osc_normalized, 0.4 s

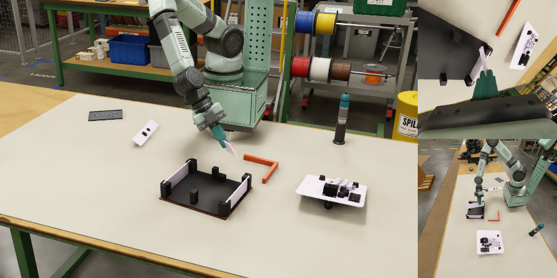R 420 116 168, 8 57 -82, -55 71 44, 2. Camera 1645 509 829, -84 -31 -45, -34 94 0

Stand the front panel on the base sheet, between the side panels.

[-0.069, -0.112, -0.003, -0.297, -0.135, 0.319, 1.00]
